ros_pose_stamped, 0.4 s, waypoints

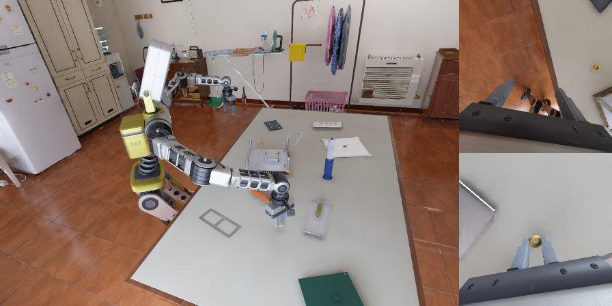R 461 -543 40, 0 0 -100, -95 -30 0, 23. L 504 390 176, 1 0 -100, 37 -93 1, 84. Base. Camera 137 -1268 873, 17 84 -52, 96 -25 -9
right_pose: {position: {x: 0.4611, y: -0.5428, z: 0.0403}, orientation: {x: -0.806, y: 0.591, z: -0.001, w: 0.001}}
right_gripper: {position: 0.0228}
left_pose: {position: {x: 0.5042, y: 0.3904, z: 0.1759}, orientation: {x: 0.983, y: 0.186, z: 0.007, w: 0.002}}
left_gripper: {position: 0.0843}
base: {forward: 0.0000, left: 0.0000, turn_left: 0.000}

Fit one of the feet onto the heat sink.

right_pose: {position: {x: 0.4608, y: -0.5428, z: 0.0469}, orientation: {x: -0.806, y: 0.592, z: 0.000, w: 0.000}}
right_gripper: {position: 0.0102}
left_pose: {position: {x: 0.5040, y: 0.3906, z: 0.1757}, orientation: {x: 0.983, y: 0.186, z: 0.007, w: 0.002}}
